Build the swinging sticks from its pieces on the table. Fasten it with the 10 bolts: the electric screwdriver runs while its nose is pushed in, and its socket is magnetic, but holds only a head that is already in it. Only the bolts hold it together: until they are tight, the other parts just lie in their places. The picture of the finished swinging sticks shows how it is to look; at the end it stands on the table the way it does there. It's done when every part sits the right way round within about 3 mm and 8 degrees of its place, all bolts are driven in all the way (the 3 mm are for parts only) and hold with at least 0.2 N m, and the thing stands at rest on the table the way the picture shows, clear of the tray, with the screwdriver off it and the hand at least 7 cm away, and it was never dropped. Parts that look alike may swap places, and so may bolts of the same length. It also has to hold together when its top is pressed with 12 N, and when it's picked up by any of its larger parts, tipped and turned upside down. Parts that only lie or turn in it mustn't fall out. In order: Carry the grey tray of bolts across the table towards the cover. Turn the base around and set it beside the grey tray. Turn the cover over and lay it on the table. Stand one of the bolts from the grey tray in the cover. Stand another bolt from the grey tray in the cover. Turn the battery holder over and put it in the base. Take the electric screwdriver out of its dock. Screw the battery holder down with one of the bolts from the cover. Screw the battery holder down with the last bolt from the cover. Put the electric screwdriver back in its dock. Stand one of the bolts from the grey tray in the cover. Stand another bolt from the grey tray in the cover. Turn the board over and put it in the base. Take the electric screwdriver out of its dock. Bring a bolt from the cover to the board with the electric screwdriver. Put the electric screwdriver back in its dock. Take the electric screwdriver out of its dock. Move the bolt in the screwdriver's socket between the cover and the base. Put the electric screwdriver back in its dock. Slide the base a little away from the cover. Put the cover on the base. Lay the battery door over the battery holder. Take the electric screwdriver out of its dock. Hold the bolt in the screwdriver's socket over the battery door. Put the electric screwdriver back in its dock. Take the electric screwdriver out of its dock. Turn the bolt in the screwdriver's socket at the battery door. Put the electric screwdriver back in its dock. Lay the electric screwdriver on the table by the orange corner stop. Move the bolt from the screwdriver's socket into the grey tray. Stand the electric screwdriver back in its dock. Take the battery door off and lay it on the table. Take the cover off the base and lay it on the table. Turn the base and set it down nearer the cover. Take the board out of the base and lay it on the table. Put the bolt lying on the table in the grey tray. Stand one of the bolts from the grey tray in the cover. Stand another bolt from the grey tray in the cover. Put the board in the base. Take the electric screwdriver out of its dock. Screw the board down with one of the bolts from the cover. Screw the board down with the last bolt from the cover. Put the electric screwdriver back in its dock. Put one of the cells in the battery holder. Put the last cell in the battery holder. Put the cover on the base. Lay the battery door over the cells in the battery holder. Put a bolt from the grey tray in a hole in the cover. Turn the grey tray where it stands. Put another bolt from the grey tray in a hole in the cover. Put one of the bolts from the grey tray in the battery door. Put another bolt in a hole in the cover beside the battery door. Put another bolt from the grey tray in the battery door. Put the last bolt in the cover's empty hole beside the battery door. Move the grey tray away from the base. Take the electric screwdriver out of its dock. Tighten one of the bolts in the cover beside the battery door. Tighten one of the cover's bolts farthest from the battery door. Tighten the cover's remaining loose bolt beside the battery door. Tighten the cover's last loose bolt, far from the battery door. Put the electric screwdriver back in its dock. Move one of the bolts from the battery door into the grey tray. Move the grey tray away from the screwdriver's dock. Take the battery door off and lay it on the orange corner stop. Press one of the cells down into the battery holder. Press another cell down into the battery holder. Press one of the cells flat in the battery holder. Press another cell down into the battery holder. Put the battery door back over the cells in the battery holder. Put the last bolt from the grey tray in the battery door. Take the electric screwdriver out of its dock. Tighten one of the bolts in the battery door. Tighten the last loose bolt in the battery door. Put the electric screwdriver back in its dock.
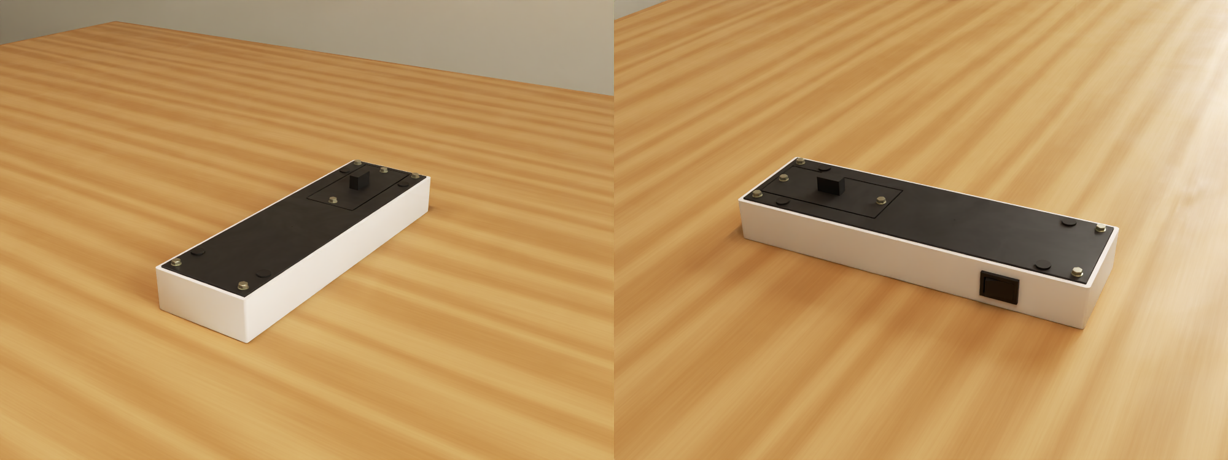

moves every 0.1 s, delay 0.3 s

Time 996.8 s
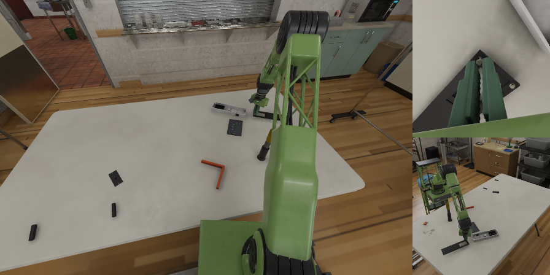C548 R587684472495599489429505571006e576537402 E502548

hold
hold
hold
hold
R500501500
R501503500
R501503500
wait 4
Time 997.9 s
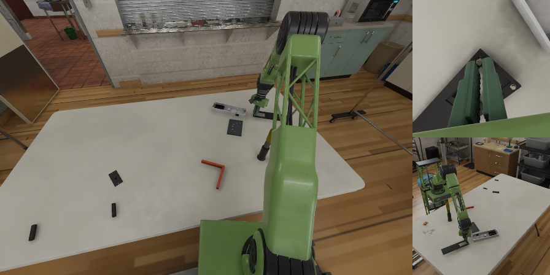C548 R588685472495599489429505571006e576537402 E502548

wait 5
R500501500
R499502500
R499503500
hold
hold
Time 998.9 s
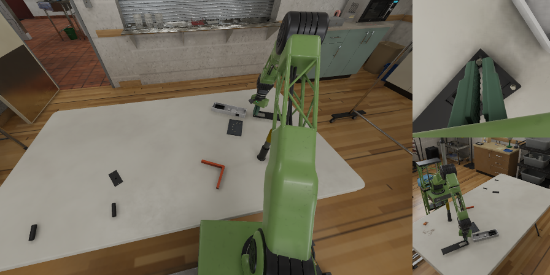C548 R588685472495599489429505571006e576537402 E502548

hold
hold
hold
hold
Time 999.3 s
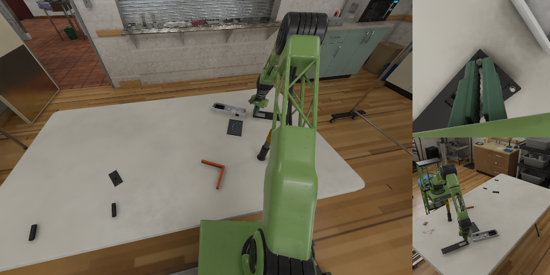C548 R587685472495599489429505571006e576538403 E502548

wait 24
R500499500
R500498500
R500496500
R499496500
R499496500
hold
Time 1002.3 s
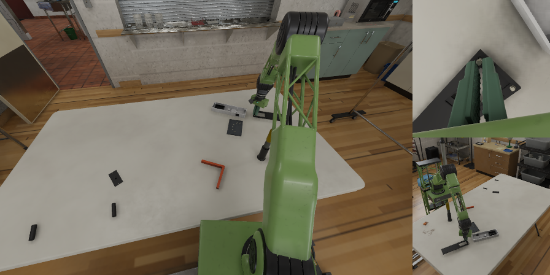C548 R587685472495599489429505571006e576538402 E502548

hold
hold
hold
hold
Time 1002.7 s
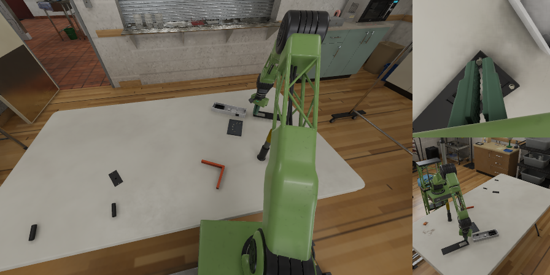C548 R587684472495599489429505571006e575537402 E502548

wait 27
R501500500
hold
hold
hold
hold
hold
hold
hold
hold
hold
hold
R500502500
R500504500
R500504500
hold
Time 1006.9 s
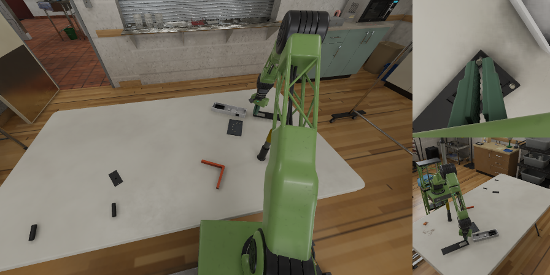C548 R587684472495599489429505571006e576537402 E502548

hold
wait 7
R500502500
hold
hold
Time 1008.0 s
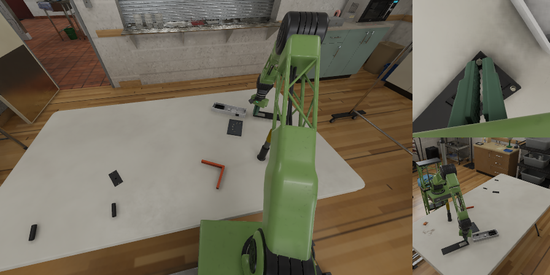C548 R587685472495599489429505571006e576537402 E502548

hold
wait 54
R500501500500500500505
hold
R500500500
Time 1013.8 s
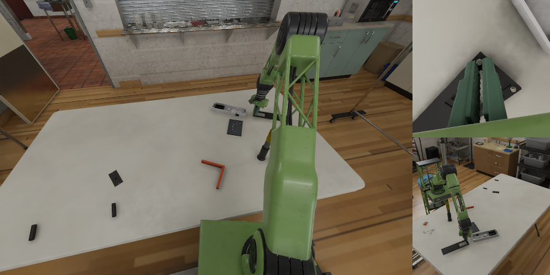C548 R587685472495599489429505571006e576538403 E502548

R500492500
R500481500
R499474494498506500500
R497473485494514500500
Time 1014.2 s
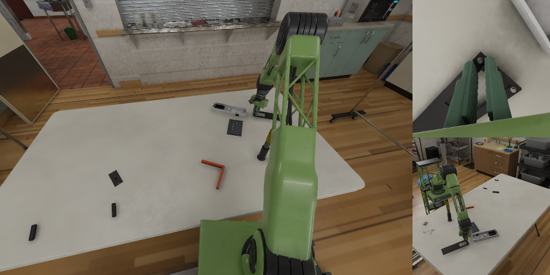C548 R587685472495599489429505571011e576538403 E502548

R496475478492519500500
R495477474490523499509
R495478473489525498500
R495478475488525498513
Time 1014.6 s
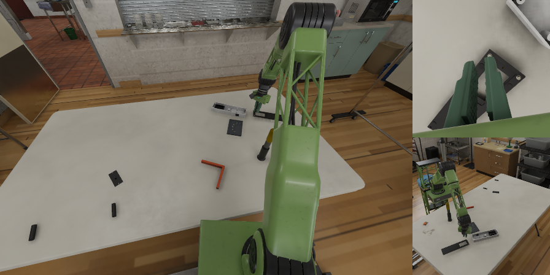C548 R586674467493598484440509580011e575532398 E502548

R495478474488524497500
R496480474488524496503
R496478474487524495500
R496478475487524495504
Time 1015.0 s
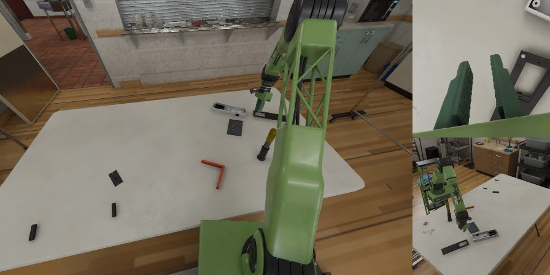C548 R584664456487595472474524593025e576525393 E502548

R495478475486523494500
R495476473486522493504
R495478473486522492500
R495478472485522492504
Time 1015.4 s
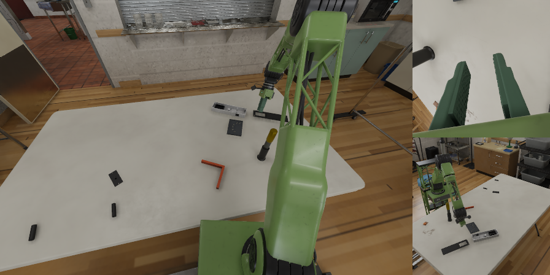C548 R582654444481590460511542590031e576519388 E502548

R495477472485521491500
R495477473485520491504
R495477474484520490500
R496478474484520489504
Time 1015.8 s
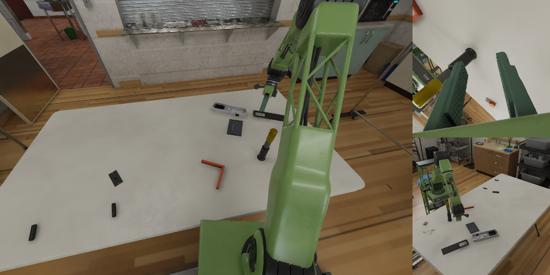C548 R579644431476582448545557569038e577514383 E502548

R495478473484519489500
R494478473484518488504
R495478474483517487500
R496478474483517487504
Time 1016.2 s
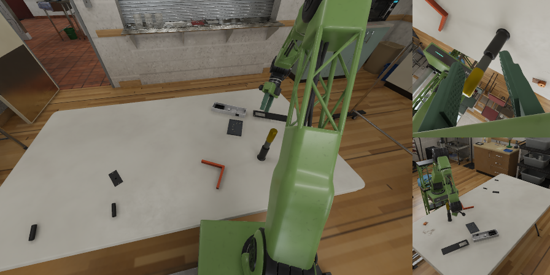C548 R577634420471573438571560537045e577509377 E502548

R496478474483516487500
R496476474482515486504
R495475475482515486500
R495475475482514485504
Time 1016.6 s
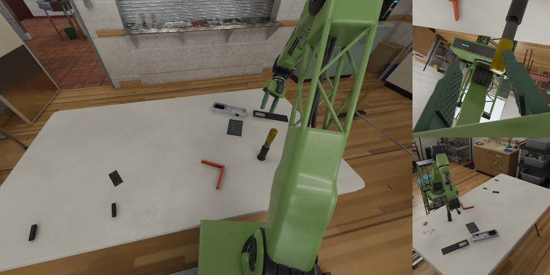C548 R575624408466562430587548501052e577504372 E502548

R496477475483512485500
R496480477484511486500
R497484482487509489500
R497489488491505493500
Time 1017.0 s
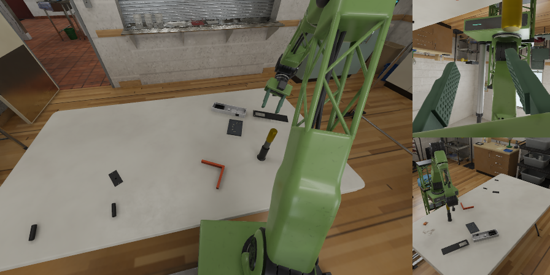C548 R573613396462550422593523470060e576499367 E502548

R498494494494503496500
R499498498497502498500
R500499499
hold
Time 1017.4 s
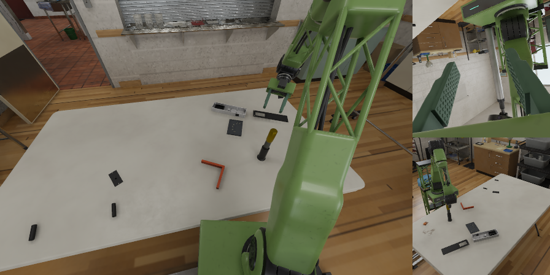C548 R571607389460542419590504457059e576496363 E502548

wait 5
B500500493
B500500479
B500500465
B500500453
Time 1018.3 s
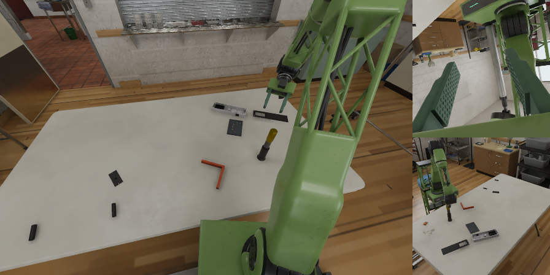C548 R571607389459541419590502456059e576496363 E502548

B500500443
B500500435
B500500430
B500500428
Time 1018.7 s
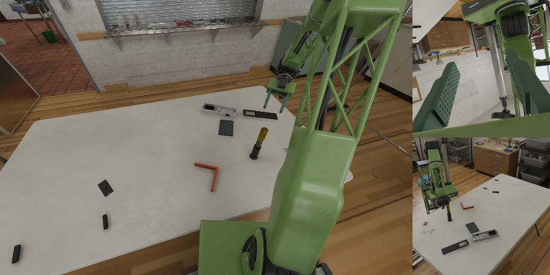C548 R571607389459542419590502456059e576496363 E502548

B500500430
B500500435
B500500443
B500500453
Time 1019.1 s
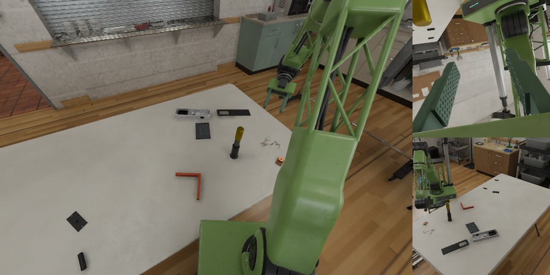C548 R571607389459541419590502456059e576496363 E502548

B499500464
B499500478
hold
hold
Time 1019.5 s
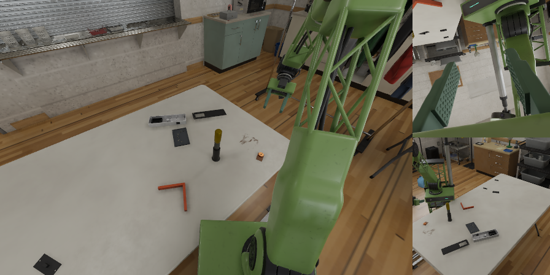C548 R571607389459541419590502456059e576496363 E502548

hold
hold
hold
hold
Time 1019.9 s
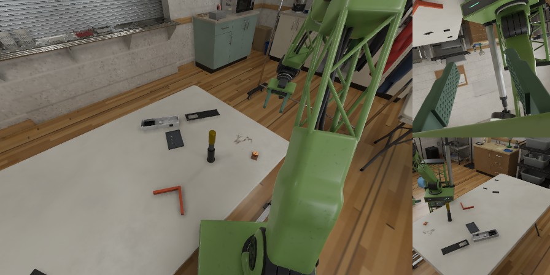C548 R571607389459541419590502456059e576496363 E502548

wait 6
R500505500
R501516500
R501528501
R501539500
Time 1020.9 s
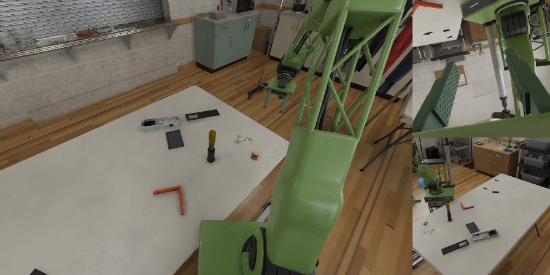C548 R571607389459542419590502456059e576496363 E502548

R501546499
R501549499
R500550499
R499550499
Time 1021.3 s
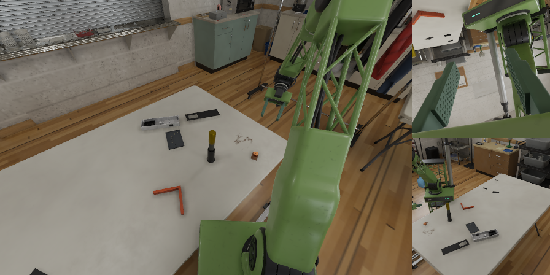C548 R571621389459541418590502456059e578502369 E502548

R498550499
R499550500
R501548500
R501543501
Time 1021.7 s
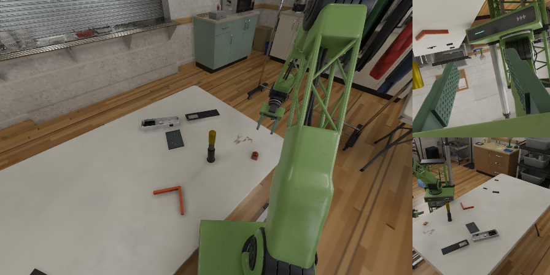C548 R571644388459541418590502456059e582515382 E502548

R501535501
R501525502
R501515502
R501508501
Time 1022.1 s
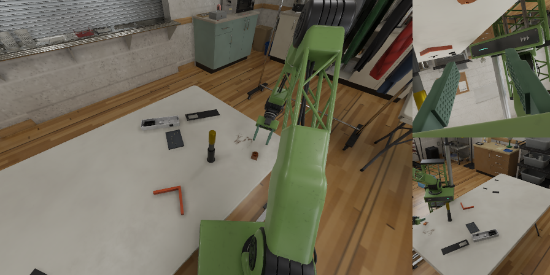C548 R571664388459541418590502456059e585529394 E502548

R500504500
hold
hold
hold
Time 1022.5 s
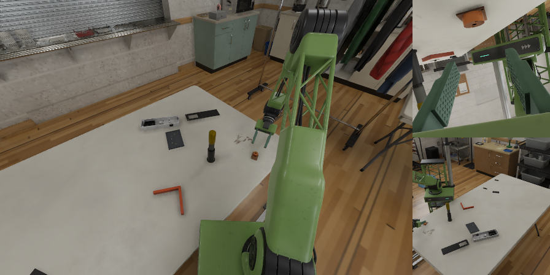C548 R572670389459541419590502456059e586535398 E502548

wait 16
R500500500500500500494
R498507497
R496516492499500500495
R495521490499499500500
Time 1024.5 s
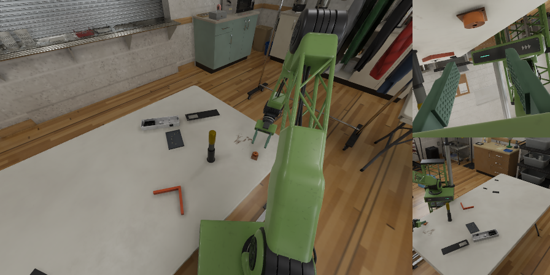C548 R572670389459542419590502456059e586535398 E502548

R495521490
R496518492
R499514495
R500510498
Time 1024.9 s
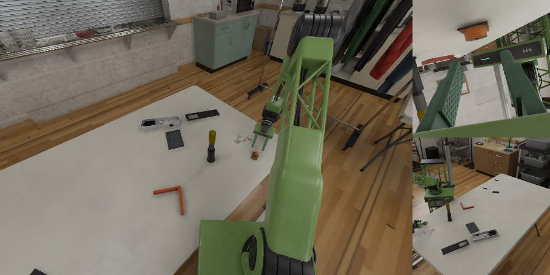C548 R570676386460541418590501457048e586540401 E502548

R500509500
R499508501
R499506500
R500504500501499500482
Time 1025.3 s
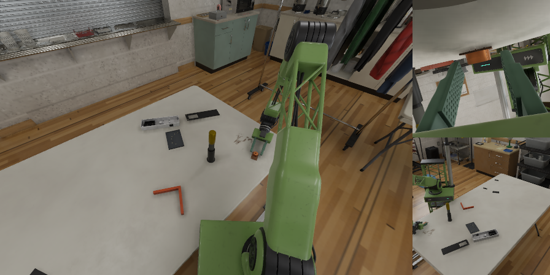C548 R569683384460541418590501457048e587544404 E502548

hold
R499504501501500500500
hold
hold
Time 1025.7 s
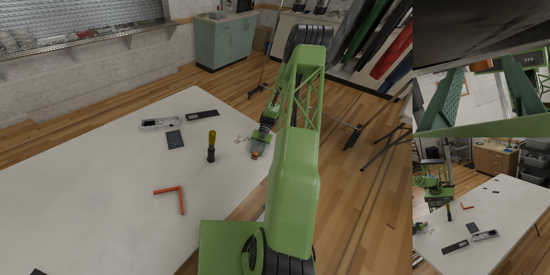C548 R569684384461540417590501457046e587546406 E502548

hold
R498503502501500500493
R498503502501500500504
hold
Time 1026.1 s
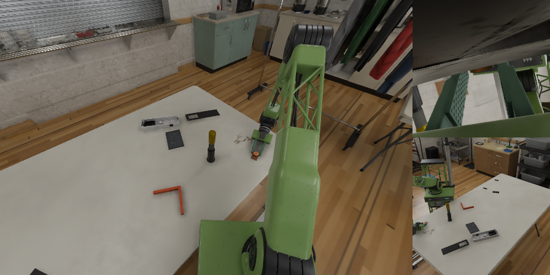C548 R570684384461540417591501458035e587546406 E502548

hold
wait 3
R498503501502501500500
hold
hold
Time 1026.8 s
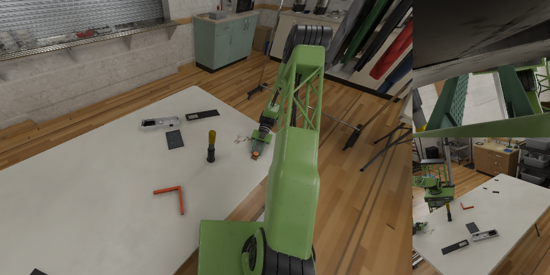C548 R570684384461540417591501458035e586547406 E502548

R498503501501501500500
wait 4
R498500501
R498490501
R498477502
R498469507502500497500
